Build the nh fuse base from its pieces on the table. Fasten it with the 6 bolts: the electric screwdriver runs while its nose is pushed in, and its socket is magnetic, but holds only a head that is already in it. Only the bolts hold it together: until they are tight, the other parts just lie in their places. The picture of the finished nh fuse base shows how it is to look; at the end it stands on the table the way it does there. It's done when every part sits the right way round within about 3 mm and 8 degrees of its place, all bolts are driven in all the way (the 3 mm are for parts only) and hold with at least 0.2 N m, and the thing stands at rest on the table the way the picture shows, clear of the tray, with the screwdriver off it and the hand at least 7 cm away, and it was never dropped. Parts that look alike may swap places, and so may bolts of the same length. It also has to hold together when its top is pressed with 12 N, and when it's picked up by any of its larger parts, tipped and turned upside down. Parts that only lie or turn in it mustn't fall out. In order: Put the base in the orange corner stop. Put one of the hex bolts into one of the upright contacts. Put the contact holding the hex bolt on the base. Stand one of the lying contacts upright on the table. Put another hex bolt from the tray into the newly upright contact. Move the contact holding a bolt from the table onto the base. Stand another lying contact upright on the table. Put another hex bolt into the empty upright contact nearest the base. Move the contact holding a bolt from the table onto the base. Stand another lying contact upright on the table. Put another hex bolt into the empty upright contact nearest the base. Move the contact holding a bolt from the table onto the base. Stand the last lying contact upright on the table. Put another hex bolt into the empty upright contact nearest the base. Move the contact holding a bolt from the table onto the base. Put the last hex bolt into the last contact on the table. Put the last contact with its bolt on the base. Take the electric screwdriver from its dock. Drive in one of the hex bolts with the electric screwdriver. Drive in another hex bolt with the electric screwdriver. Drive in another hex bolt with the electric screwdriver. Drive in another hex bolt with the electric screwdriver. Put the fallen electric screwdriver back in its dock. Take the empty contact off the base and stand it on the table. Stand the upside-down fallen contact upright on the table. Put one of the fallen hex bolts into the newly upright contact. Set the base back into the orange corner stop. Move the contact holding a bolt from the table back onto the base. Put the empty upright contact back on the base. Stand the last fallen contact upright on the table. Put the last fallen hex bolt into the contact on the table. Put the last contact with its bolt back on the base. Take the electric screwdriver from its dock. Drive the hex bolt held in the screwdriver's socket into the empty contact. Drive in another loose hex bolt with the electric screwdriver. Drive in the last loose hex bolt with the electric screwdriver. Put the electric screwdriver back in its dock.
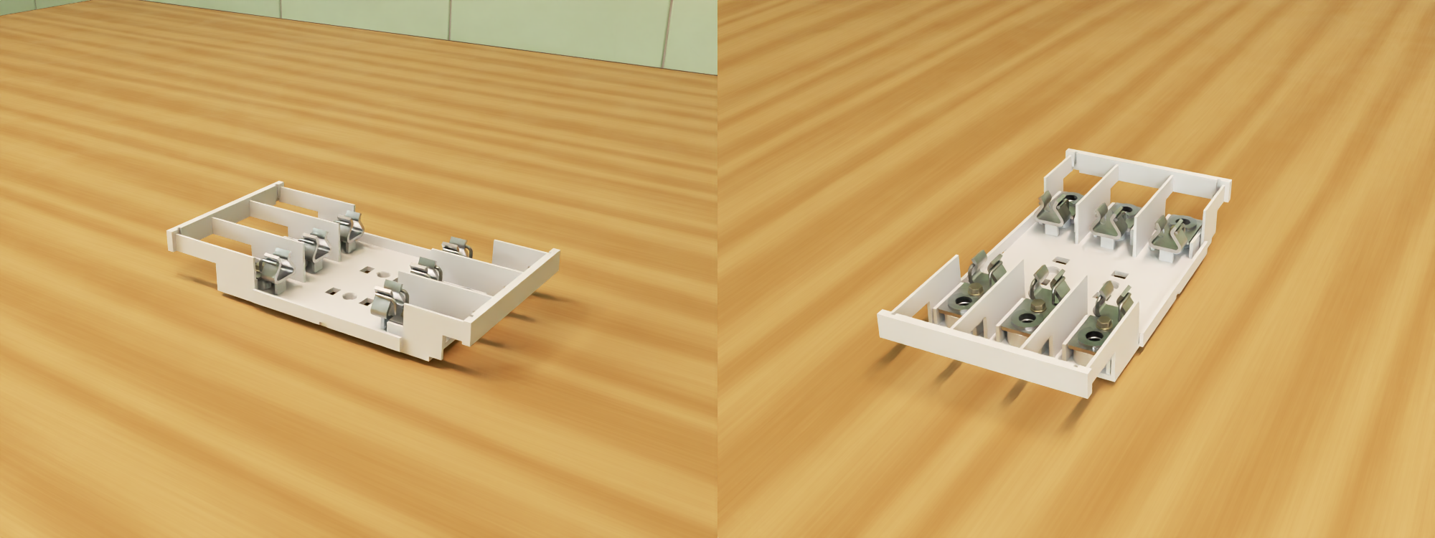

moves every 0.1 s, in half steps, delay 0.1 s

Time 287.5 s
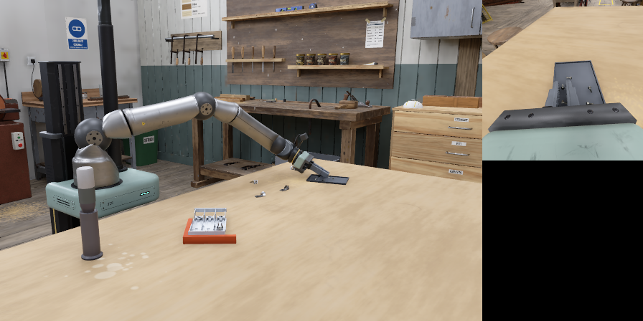C513 R584604653583547472468499405010e466535631

hold
R500502500500500500497
hold
hold
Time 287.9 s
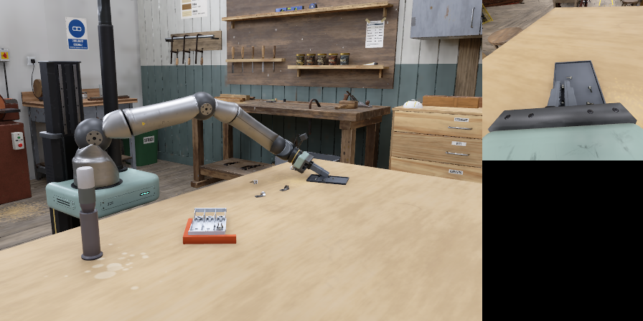C513 R584604653584547472468499405006e465535631

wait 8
R500500500
R500480498
R498456496502500502500
R488438493502508506500
R472436491504518510500
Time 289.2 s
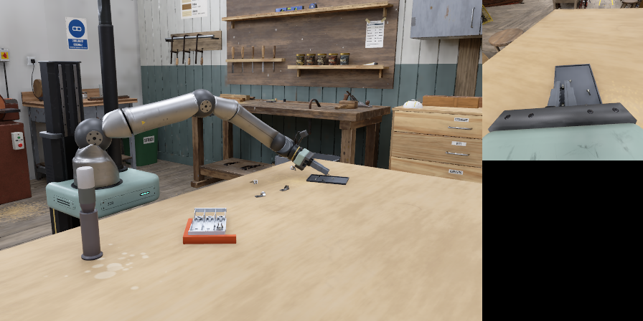C513 R584600653583548472468499405006e465531630

R451454486509534516500
R435480481511546522500
R427500481515550525500
R423504480517552523500
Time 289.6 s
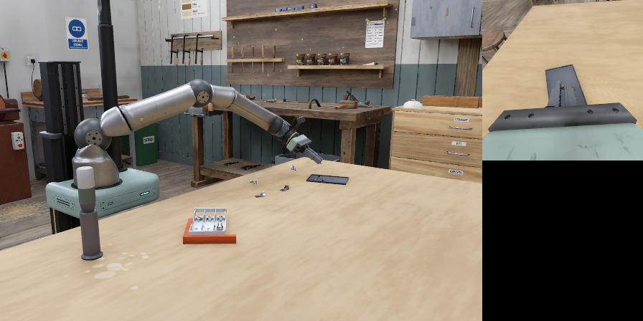C513 R574590650569559457447500415006e463523630

R423506476519552521500
R425506477521552519500
R427506473523554517500
R429508473525554515500
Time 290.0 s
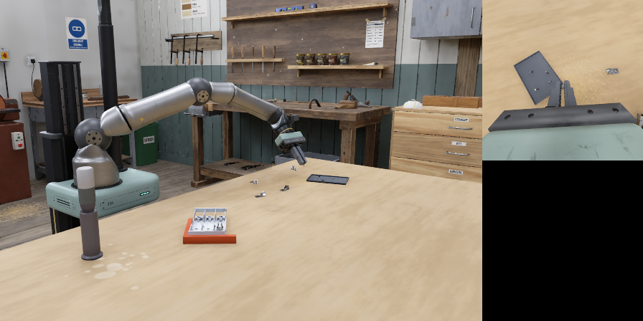C513 R557591645539575446419500442006e462522629

R429508469527554513500
R430508463528554509500
R436510455528556507500
R441508447530556505500
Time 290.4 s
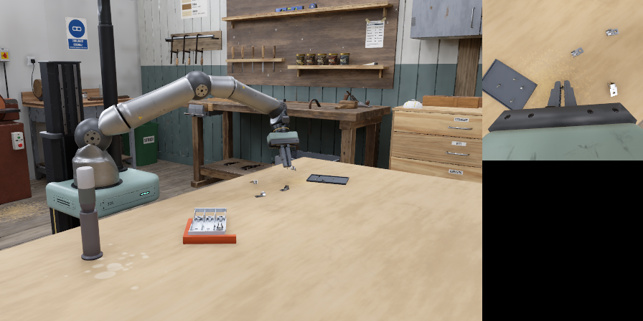C513 R541592639511588453402500478006e462515620

R445508446532556501500
R449506446530558497500e480448413
R457504444530556495500
R463502440530554491500
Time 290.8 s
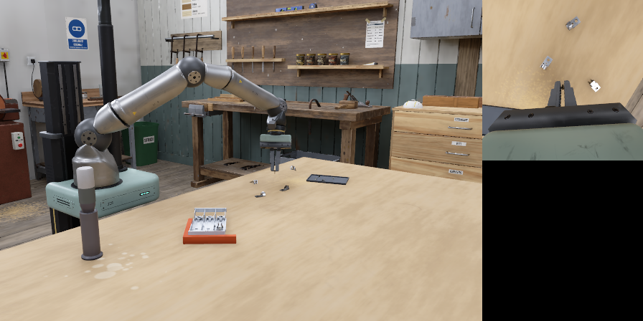C513 R529594627495596474402500521006e459503603

R467504439527554487500
R469506437525554487500
R471506435523554485500
R473504435521552481500
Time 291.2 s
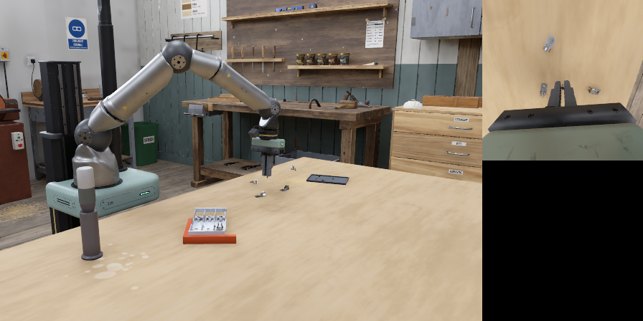C513 R522595614498600496419500559006e450492586

R475504437519550479500
R475504439515550477500
R480508449511542481500
R484512463509530486500
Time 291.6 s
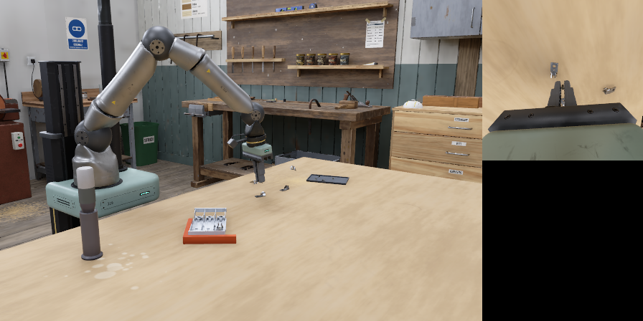C513 R516596600515598508449501586006e438482577

R493518476504516492500
R498520492
R502518500500500500500
R502512500
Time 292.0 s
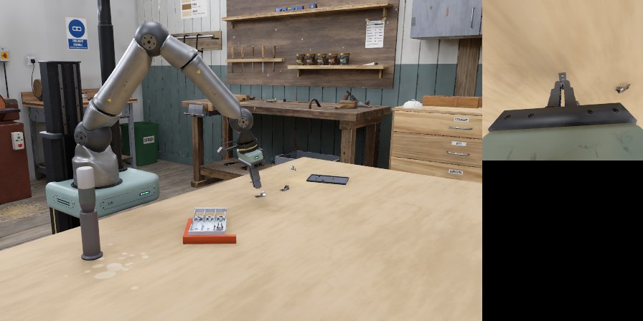C513 R514599594524597509462500592006e436481576

R502506500
hold
hold
hold
hold
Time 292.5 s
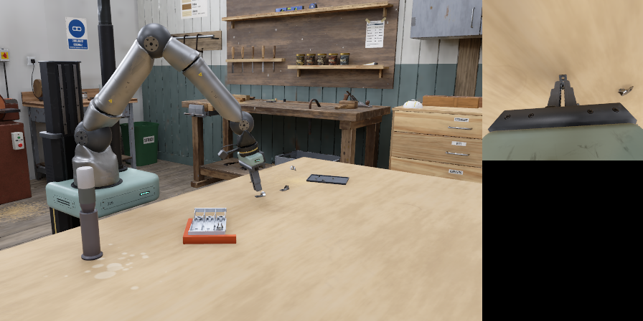C513 R515601594523597510462500592006e437482576

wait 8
R500504500
R502514502498500498500
R504522504
R504516504
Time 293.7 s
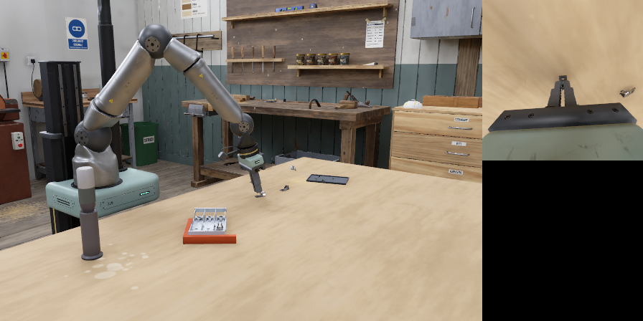C513 R515604595524597509462501592006e439483577

hold
hold
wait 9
B500499501
hold
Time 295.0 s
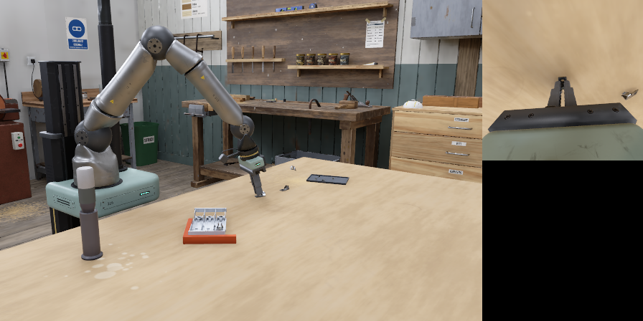C513 R515604595524597509462501592006e439483577

hold
hold
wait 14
R500504500
R500508500
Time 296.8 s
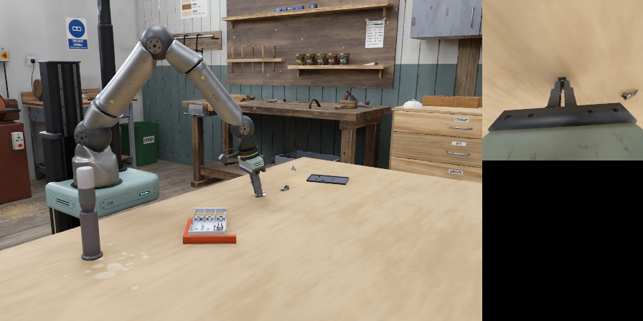C513 R515604595524597509462501592006e439483577

hold
hold
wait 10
R500500500500500500507
hold
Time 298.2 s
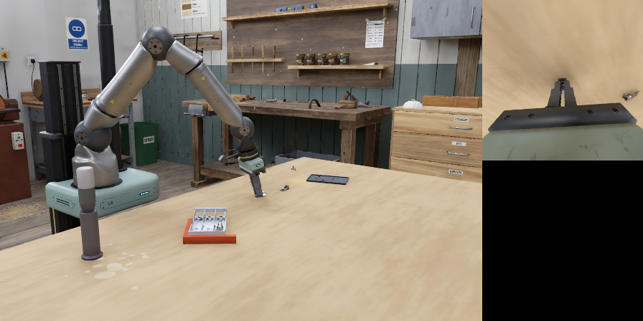C513 R515605595524597509462501592006e440483577

hold
hold
R500496500500504500529
R500484500500514502500
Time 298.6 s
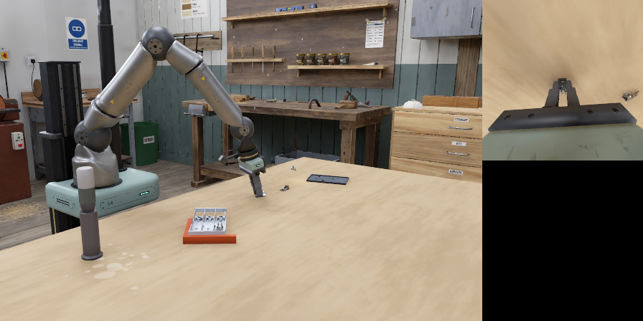C513 R515605595524597509462501592013e440483577

R500478500498530506500
R502486500499558512500
R502494502499578516500
R502498502501586518500
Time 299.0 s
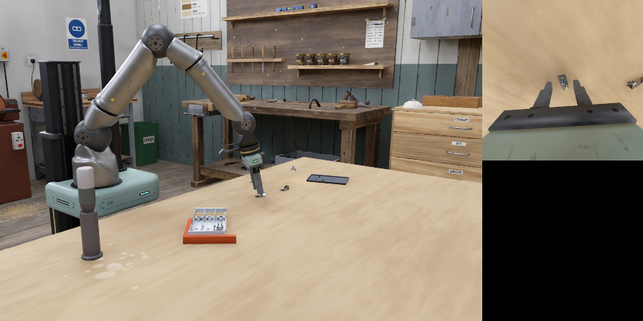C513 R515602595521598502487501599042e439482584

R502498502505588518500
R504500502507588516500
R504500502509584514500
R502498502511580512500
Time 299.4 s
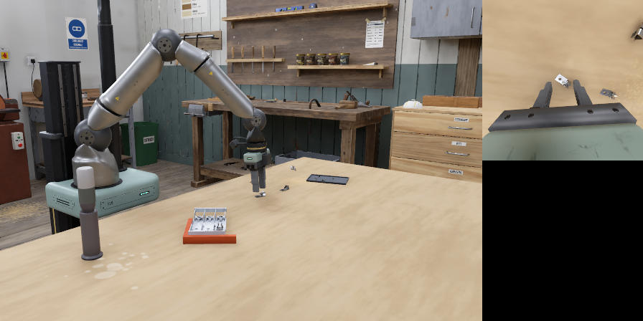C513 R516601595506600496552501586042e444484594

R500498500510570508500
R500498502508550506500
R500500502506532504500
R500502502504518502500
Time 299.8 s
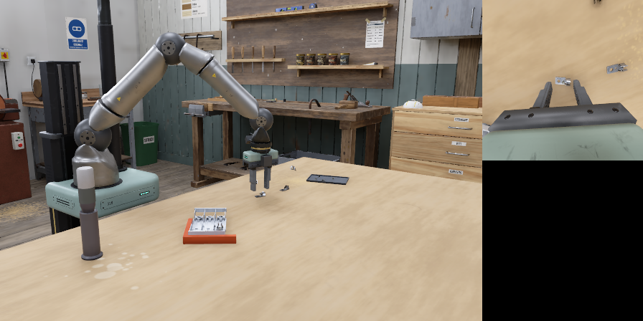C513 R516601595499600502588500548042e446487596

R500500500502510500500
R500500498502506500500
R500500498502504500500
R500500500500502500500
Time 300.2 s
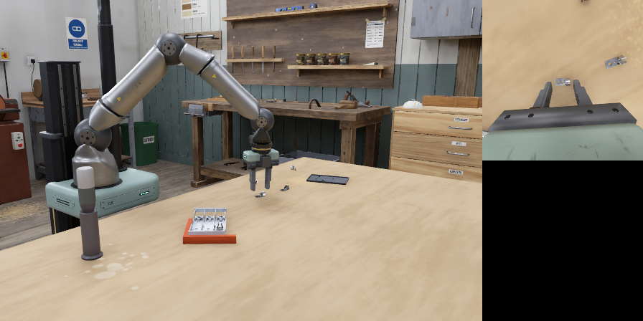C513 R516601595498600504592500539042e446487595

R500500500
hold
hold
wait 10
R500504500
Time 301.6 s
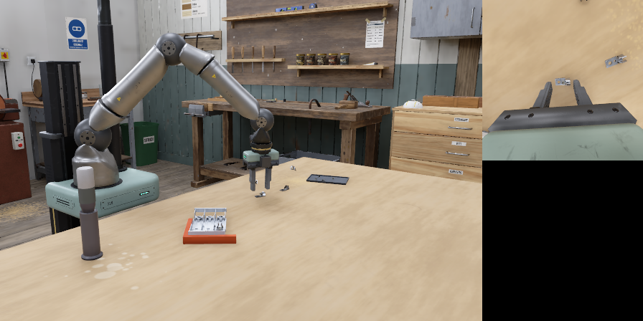C513 R516601595498600504592500538042e446487595

R500516500
R500530500
R500528500
R500514500
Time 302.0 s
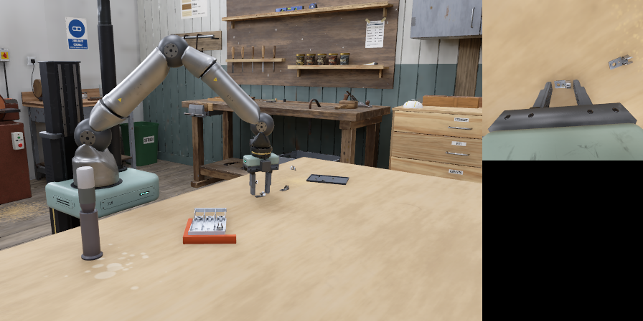C513 R516605595498600504592500538042e448488595

hold
hold
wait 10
R500504500
R498506500500498500497
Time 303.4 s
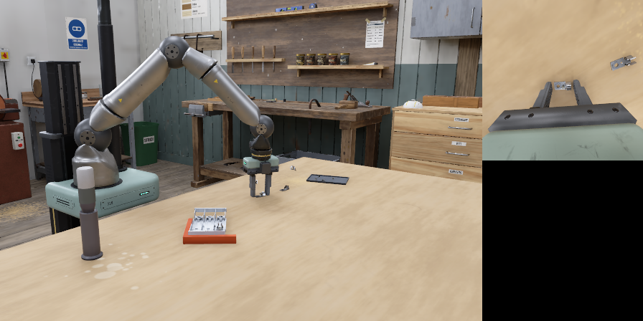C513 R516607595498600504592500538042e449489595

hold
R498504500500500500497
hold
R500504502500500500497
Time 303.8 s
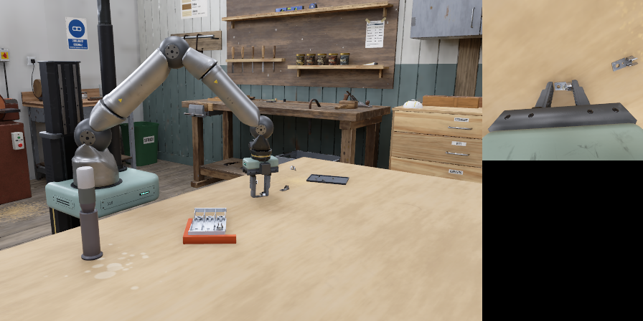C513 R516607595498600504592500539037e449489595

hold
R500502502500500500497
hold
hold
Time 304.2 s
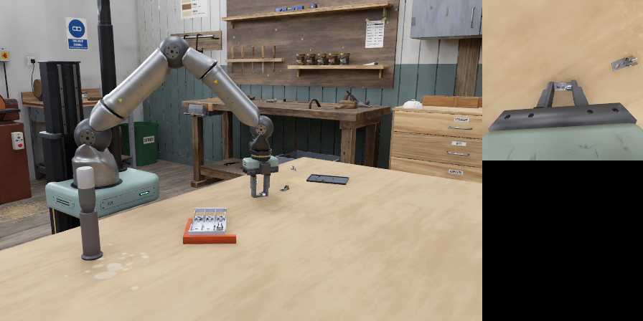C513 R516607595498600504592500539033e448489595

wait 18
R502494502
R504470502
R502442498500502500500
R491422486500506500500
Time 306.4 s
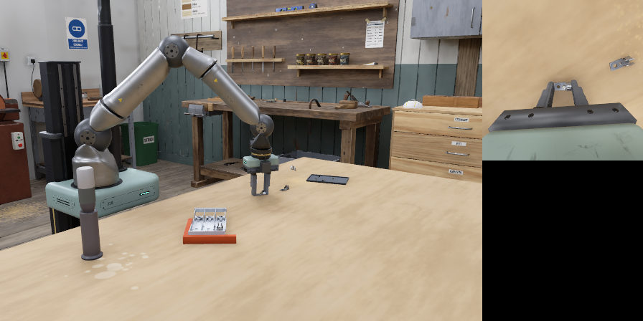C513 R517604595498600504592500539034e447488596

R479426473500518502500
R466456458500540502500
R459486446500554500500
R457498438500558500500
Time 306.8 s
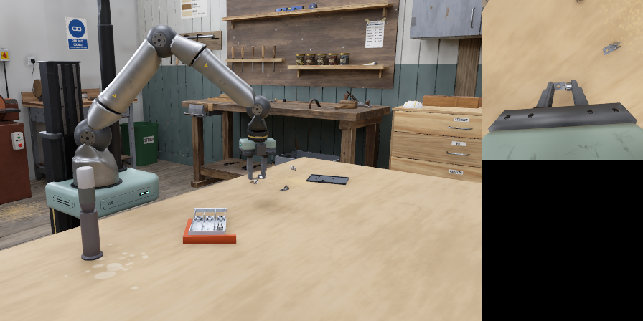C513 R512590590498600504597501523034e439480595

R455500436500558500500
R453502436500558500500
R453502436500558500500
R453502438500556502500
